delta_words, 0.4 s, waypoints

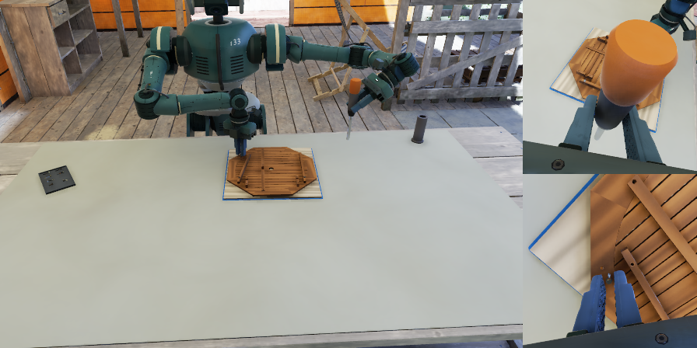R -86 752 1283, 0 100 0, 88 0 -48, 12. L 292 547 1219, -79 60 -16, -21 -1 98, 29. Base. Camera 793, -1 55 83, 100 1 0

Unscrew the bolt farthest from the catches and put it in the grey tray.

R away 1 cw 21 close 12 L up 1 tipaway 0 close 29 B500500500
